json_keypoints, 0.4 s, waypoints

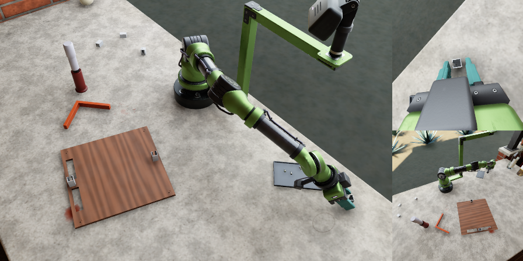R -56 665 20, -49 42 -76, 64 77 1, 38. Camera 659 857 970, -41 -54 -74, -79 61 0
{"arm": {"points": [2.5, 615.1, 111.8, -75.1, 643.2, 20.0, -37.7, 687.7, 20.4]}}

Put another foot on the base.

{"arm": {"points": [1.7, 615.2, 111.6, -63.6, 657.8, 19.8, -50.6, 673.3, 20.0]}}
